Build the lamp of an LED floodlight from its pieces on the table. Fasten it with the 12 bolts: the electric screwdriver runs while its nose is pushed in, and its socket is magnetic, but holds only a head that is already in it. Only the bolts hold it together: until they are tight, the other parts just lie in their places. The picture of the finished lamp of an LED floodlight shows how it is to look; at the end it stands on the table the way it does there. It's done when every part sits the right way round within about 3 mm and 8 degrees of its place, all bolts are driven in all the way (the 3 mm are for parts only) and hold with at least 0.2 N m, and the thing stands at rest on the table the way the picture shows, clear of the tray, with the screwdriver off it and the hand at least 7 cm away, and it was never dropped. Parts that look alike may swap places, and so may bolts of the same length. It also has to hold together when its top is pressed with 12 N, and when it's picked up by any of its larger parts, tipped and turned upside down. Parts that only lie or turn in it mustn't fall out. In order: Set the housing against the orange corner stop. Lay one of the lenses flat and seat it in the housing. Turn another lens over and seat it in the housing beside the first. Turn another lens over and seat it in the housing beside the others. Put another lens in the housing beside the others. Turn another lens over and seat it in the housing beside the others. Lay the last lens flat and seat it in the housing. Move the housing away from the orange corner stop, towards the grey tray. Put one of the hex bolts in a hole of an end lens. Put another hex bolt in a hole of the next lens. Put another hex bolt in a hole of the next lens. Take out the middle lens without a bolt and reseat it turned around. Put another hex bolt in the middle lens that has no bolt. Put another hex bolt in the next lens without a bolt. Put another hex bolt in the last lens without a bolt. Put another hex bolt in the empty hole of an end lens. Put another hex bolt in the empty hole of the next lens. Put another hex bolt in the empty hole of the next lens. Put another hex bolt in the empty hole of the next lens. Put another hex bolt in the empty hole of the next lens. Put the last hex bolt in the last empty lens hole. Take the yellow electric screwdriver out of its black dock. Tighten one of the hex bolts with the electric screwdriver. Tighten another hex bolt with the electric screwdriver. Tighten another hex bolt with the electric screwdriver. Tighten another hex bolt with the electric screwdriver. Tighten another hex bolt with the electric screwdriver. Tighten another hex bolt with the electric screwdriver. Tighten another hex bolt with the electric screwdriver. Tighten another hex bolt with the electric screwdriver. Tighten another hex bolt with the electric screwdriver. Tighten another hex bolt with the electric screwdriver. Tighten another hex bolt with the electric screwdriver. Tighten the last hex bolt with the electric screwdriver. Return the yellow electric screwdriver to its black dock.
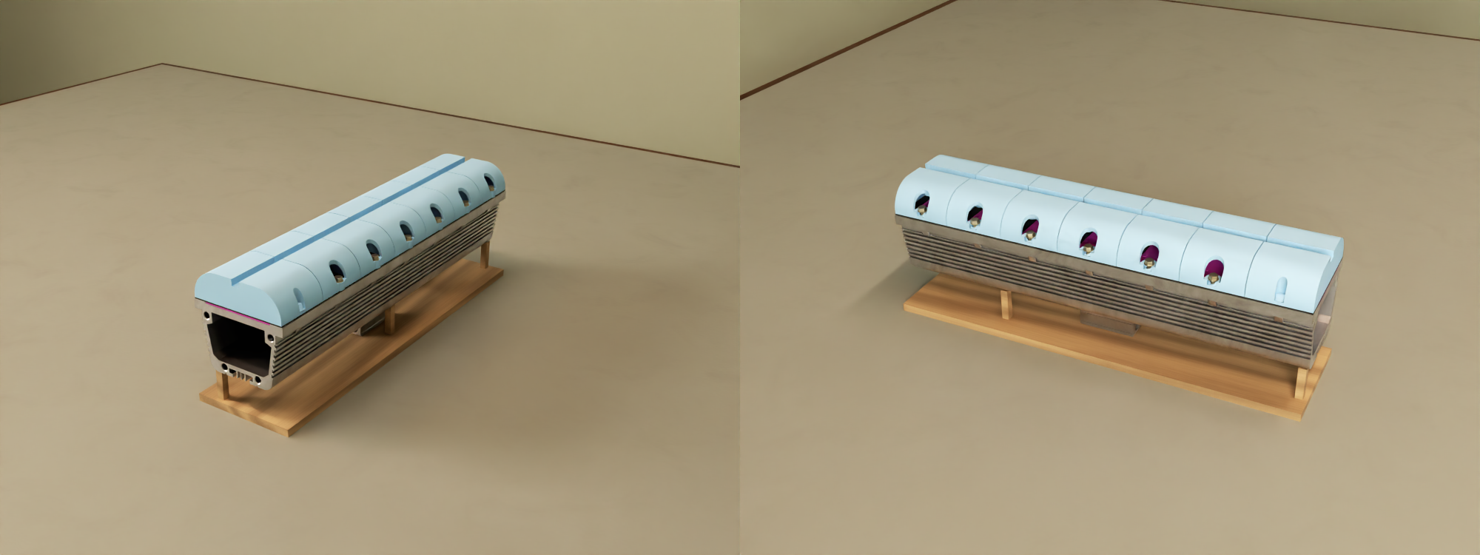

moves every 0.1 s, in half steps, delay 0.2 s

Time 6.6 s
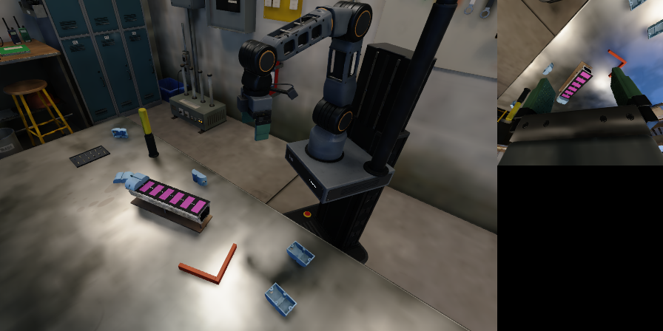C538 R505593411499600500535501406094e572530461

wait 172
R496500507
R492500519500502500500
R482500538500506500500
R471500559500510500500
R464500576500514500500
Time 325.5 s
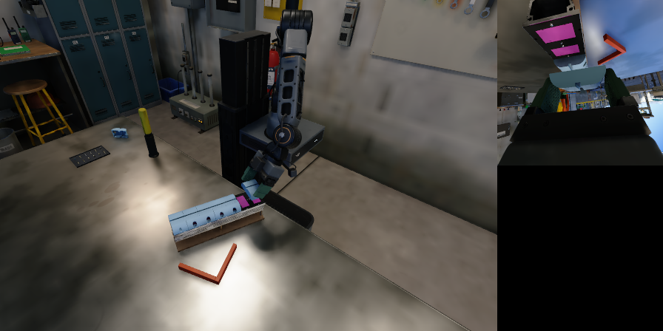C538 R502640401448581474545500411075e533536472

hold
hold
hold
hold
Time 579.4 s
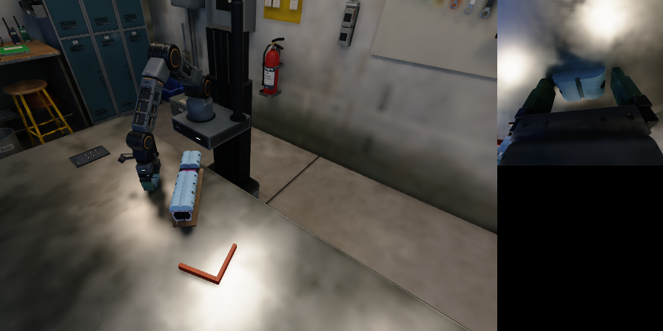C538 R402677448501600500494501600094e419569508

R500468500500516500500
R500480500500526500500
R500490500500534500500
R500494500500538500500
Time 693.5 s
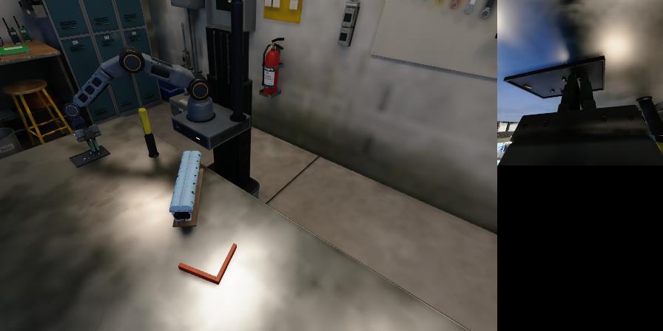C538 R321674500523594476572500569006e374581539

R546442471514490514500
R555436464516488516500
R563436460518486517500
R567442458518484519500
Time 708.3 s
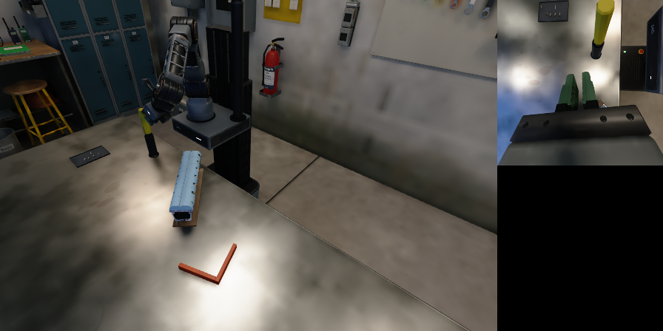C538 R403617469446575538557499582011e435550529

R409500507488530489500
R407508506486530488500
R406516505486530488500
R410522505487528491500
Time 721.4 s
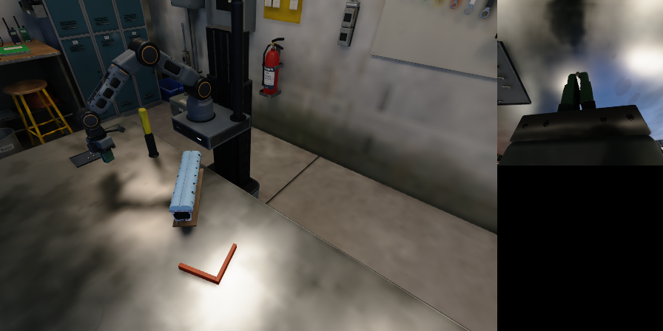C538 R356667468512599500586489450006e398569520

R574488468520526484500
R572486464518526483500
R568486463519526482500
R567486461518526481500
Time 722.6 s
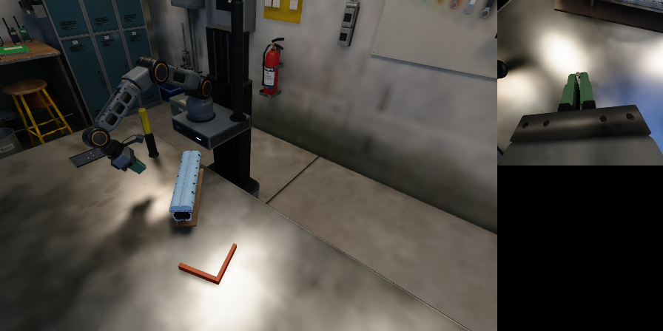C538 R402658441558580516536493407006e407585502

R564488437507528476500
R566488433505528474500
R566488429502528475500
R566488429502528475500
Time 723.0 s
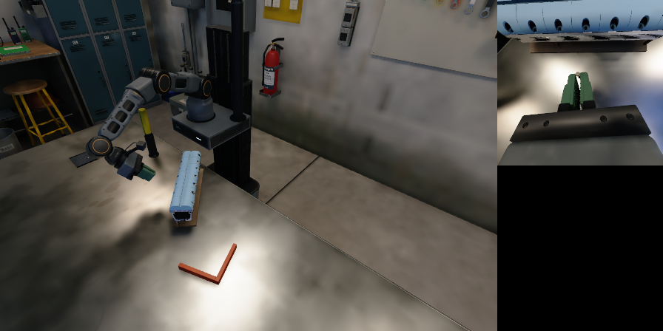C538 R416655427574567507515495401006e410594496

R560490434501528477500
R555494443499524480500
R538502461497516486500
R522516481499508494500
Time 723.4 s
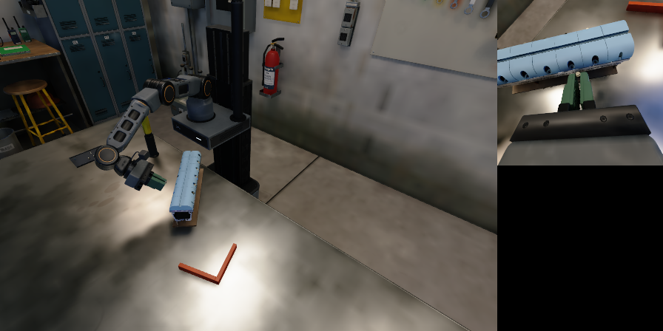C538 R431652412584553493494496400006e414601492

R507516493
hold
hold
R500500500
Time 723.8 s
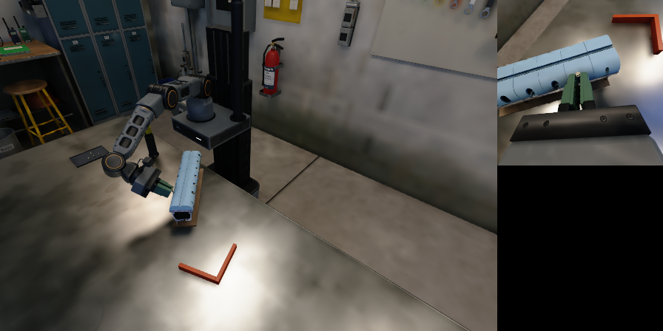C538 R435655408586549488489496401006e415604491

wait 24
R500502500
R501508498
R501510498
R499508497
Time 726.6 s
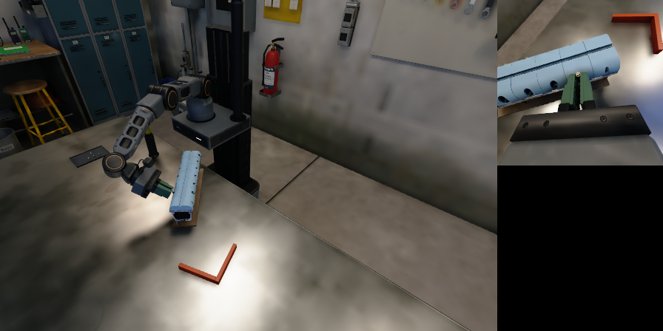C538 R435655408586550488489496401006e415604491

R499506497
R500506500
R500506500
R500506500
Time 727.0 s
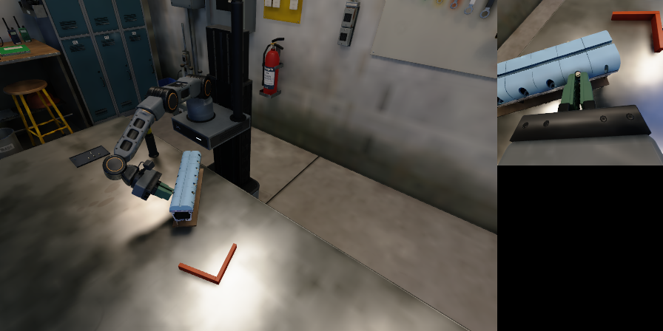C538 R435657408586550488489496401006e415606491

R500506500
hold
hold
hold
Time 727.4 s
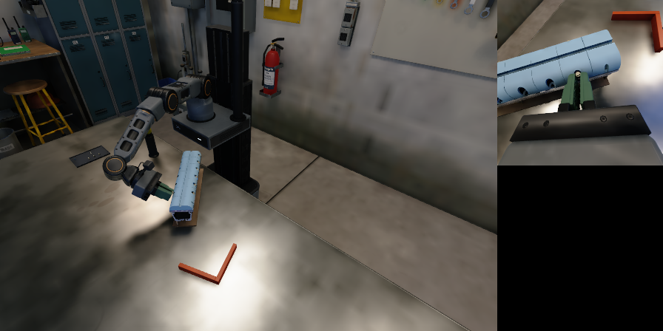C538 R435657408586549488489495401006e415607491

hold
hold
hold
hold
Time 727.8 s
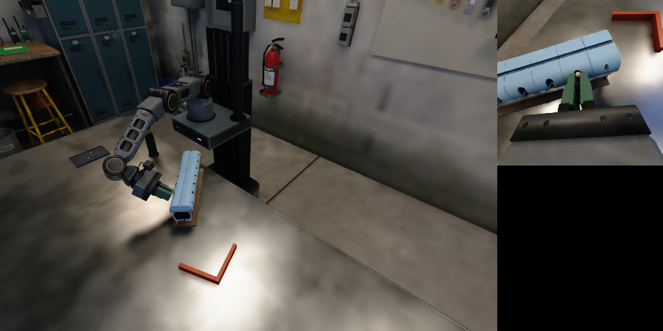C538 R435657408586549488489495401006e415607491

hold
R503504502
hold
R502504501500500500500
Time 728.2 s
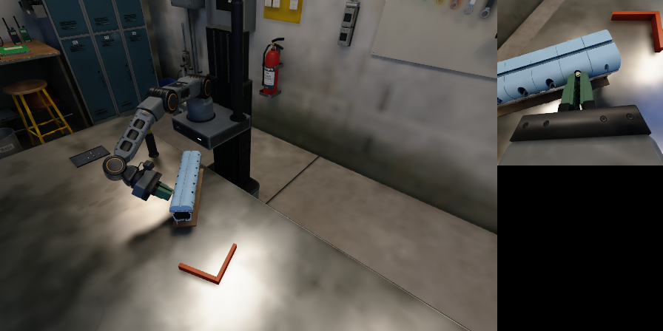C538 R435657408586549488489495401006e415606491

hold
R499504502
hold
R498504499
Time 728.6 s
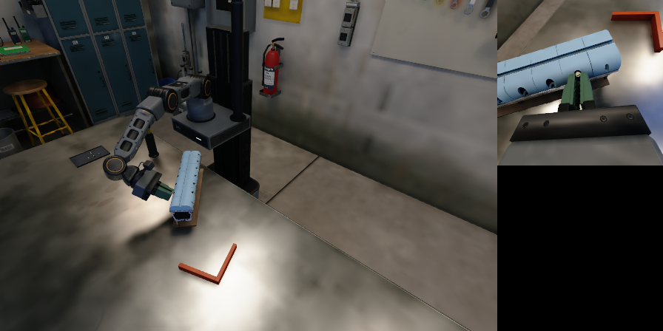C538 R435657408586549488489495401006e415606491

hold
R499504497
hold
R501504498
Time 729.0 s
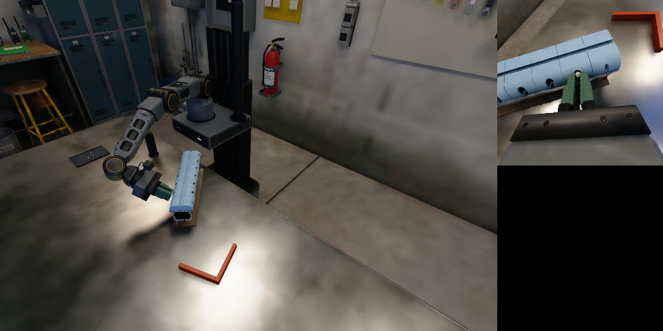C538 R435657408587549488489495401006e415607491

hold
R504504498
hold
R504504501
R503504502
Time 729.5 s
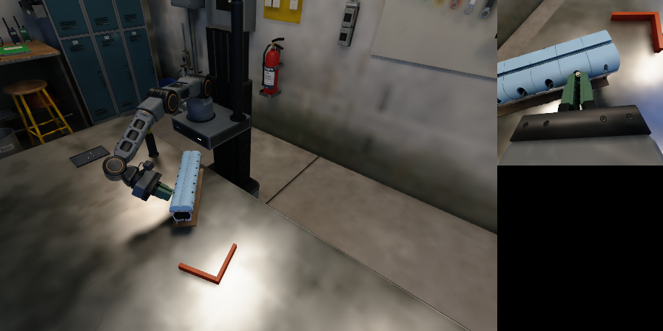C538 R435657407586549488489495401006e415607491

hold
R502504504
R504504505
R502504504
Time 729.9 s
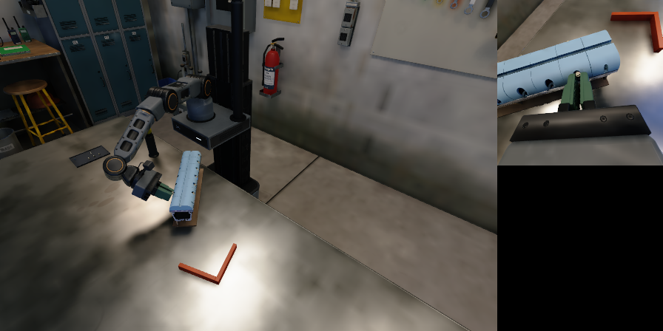C538 R435657408586549487488495401006e415606491

hold
R501504503
R499504502
hold
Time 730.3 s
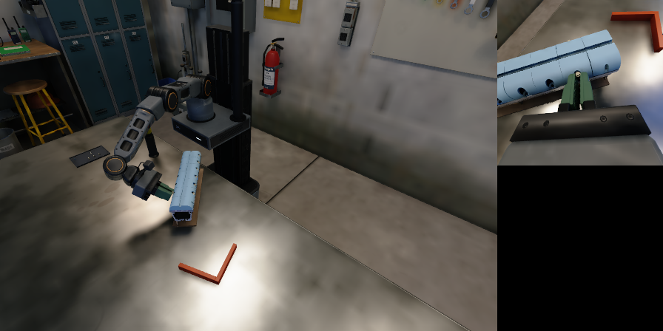C538 R435657408586549487488495401006e415606491

R500504500
hold
R503504499
hold
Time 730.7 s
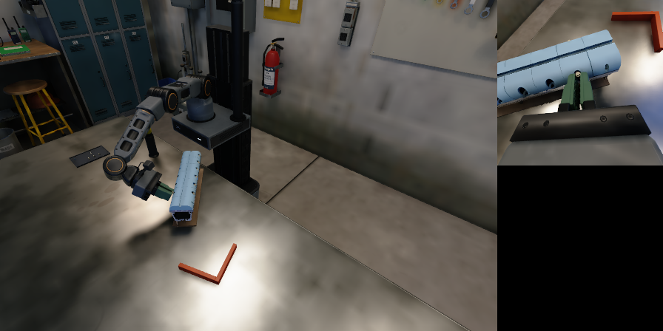C538 R435657408586549488489495401006e415606491

hold
hold
hold
hold
hold
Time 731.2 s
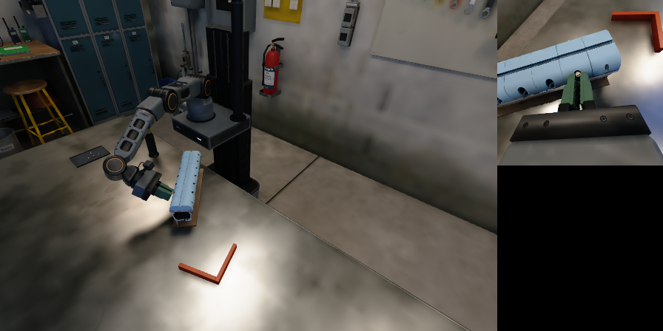C538 R435657408586549488489495401006e415606491

hold
R503504502
R502504504
hold
R501504503
R499504502
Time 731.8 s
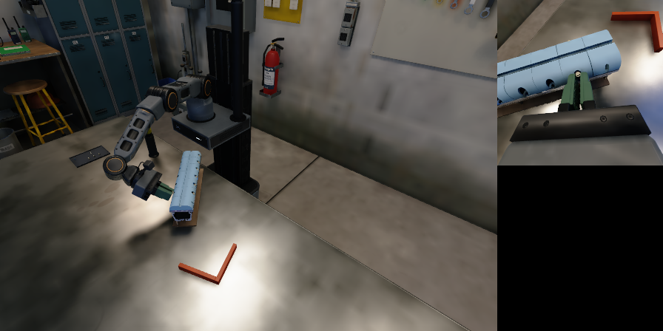C538 R435657408586549487488495401006e415605491

R497504501
R497504498
hold
R498504496
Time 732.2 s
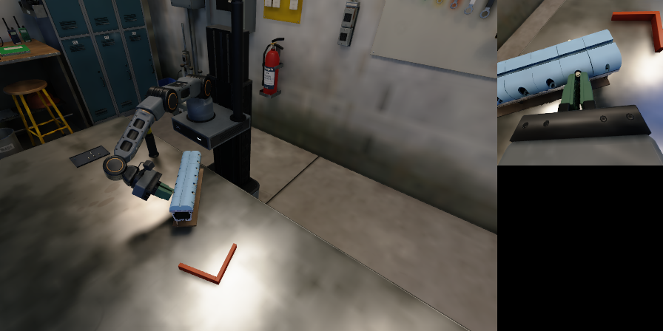C538 R435657408587549488489495401006e415607491

R499504494
R502504494
R504504498
R504504501
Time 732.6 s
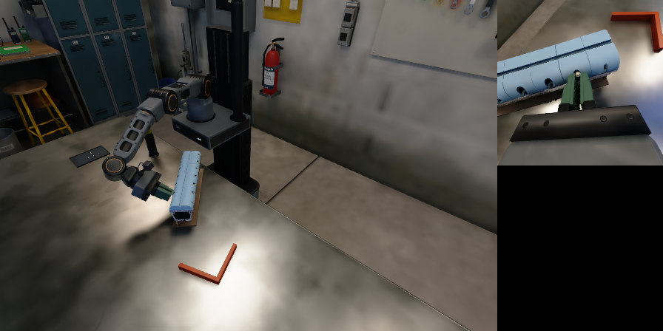C538 R435657407587549488489495401006e415608491

R506504502
R505504503
hold
R506504506
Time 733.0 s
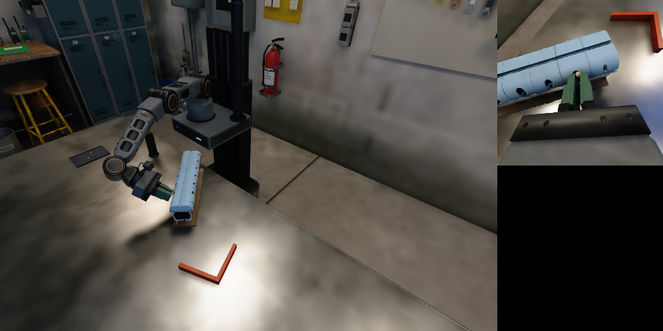C538 R435657407586549487488495401006e415607491

hold
R503504507
R501504506
R499504504
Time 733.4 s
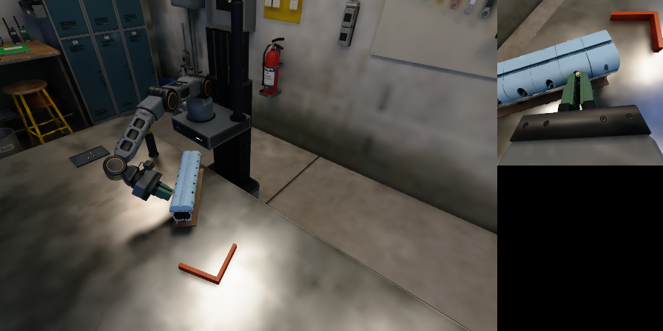C538 R435657408586549487488495401006e415605491

R499504502
R497504501
R498504499
R501504498
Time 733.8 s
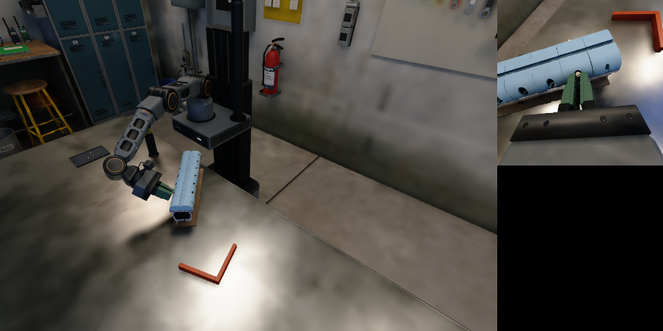C538 R435657408586549488489495401006e415606491

hold
hold
R501504498
hold
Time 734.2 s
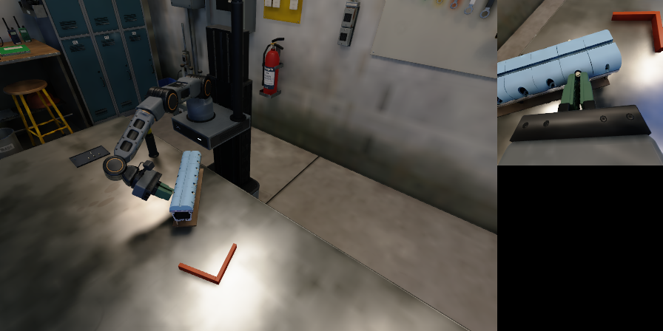C538 R435657408587549488489495401006e415606491

hold
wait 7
R500504500
R500502500
hold
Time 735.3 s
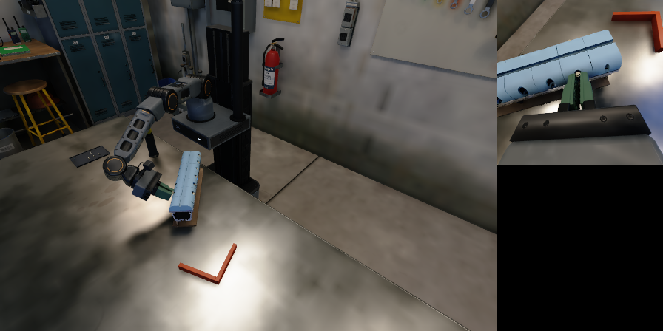C538 R435657408587549488489495401006e415606491

hold
R501504498
hold
R498502499
R497502501
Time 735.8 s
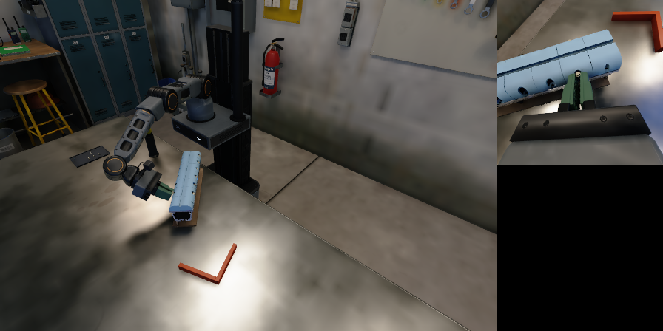C538 R435657408586549488489495401006e415606491

R499504502
R502502501
hold
hold
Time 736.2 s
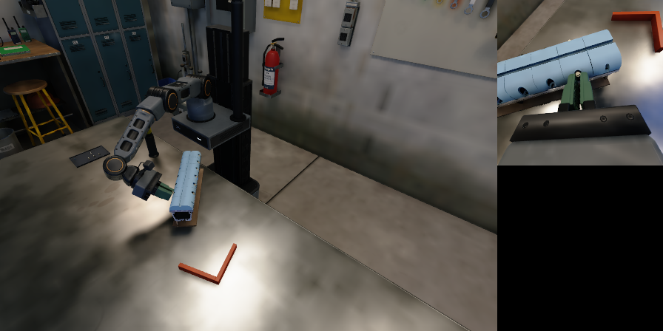C538 R435657408586549488489495401006e415606491

R502504501
R506504499
R504502498
R502502497
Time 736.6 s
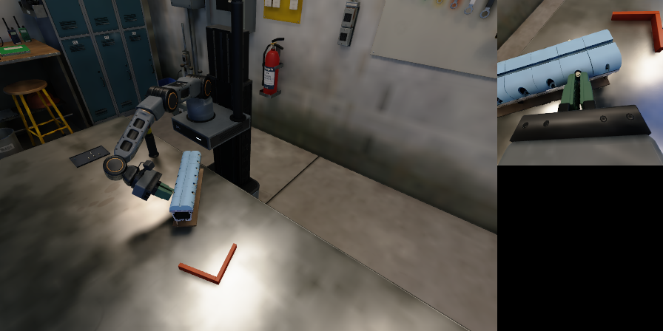C538 R435657408586549488489495401006e415606491

R502504497
R503504495
R501502496
hold
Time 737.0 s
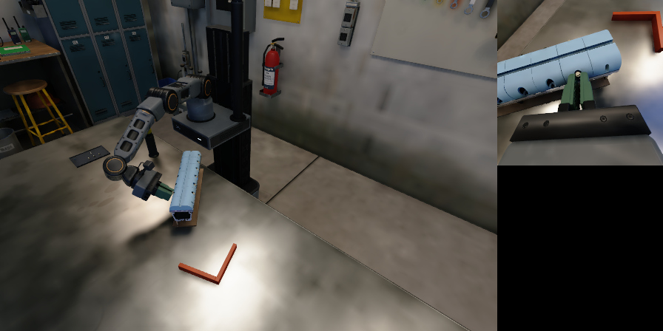C538 R435657408587549488489495401006e415607491

R497502498
R497502501499498502500
hold
R499504502502498501500
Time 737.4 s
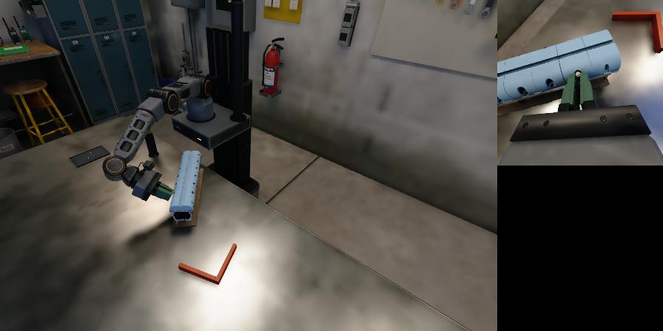C538 R435657408586549489490495401006e415608491

R499502502502498501500
hold
R499502502500502500500
hold
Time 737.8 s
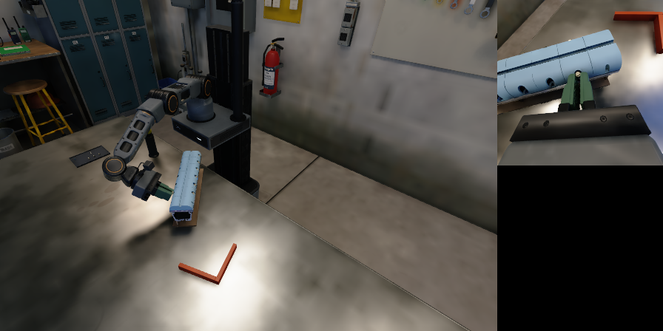C538 R435657408586549490492495400006e415608490

hold
R496502502
R495502504
R497502505
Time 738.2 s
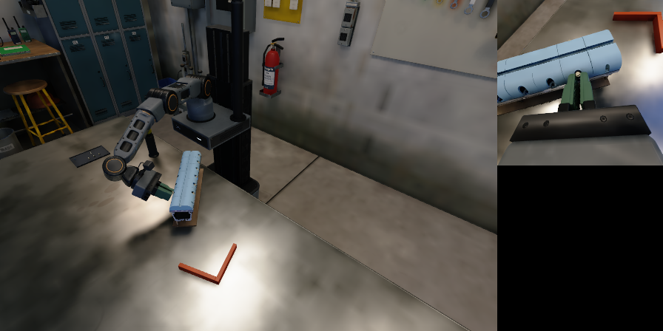C538 R435657408587549489490495401006e415607491

R500500500500500500500
hold
hold
hold
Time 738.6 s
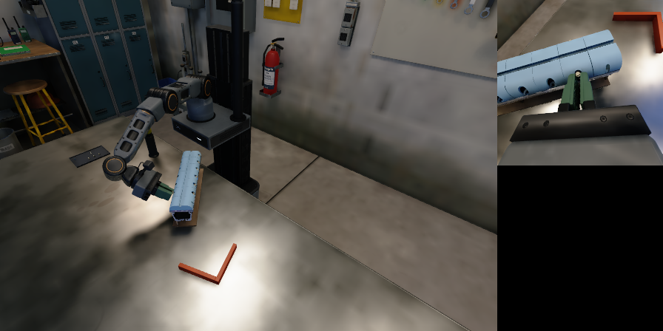C538 R435657408587549489490495401006e415607491

hold
hold
hold
hold
